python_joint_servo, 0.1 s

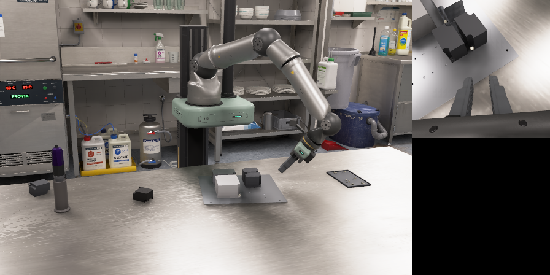R joints -18 66 8 74 -23 79 -13, 526 138 71, -41 -47 -78, -76 65 0, 22. Torso joints 580. Base. Camera 1759 -565 595, -91 31 -29, 31 95 2
arm.servo_j([-0.318, 1.149, 0.134, 1.284, -0.397, 1.372, -0.229])
arm.gripper.move(0.022)
torso.move(0.580)
base.move(0.000, 0.000, 0.000)

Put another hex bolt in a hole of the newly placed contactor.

arm.servo_j([-0.437, 1.245, 0.108, 1.146, -0.524, 1.521, -0.346])
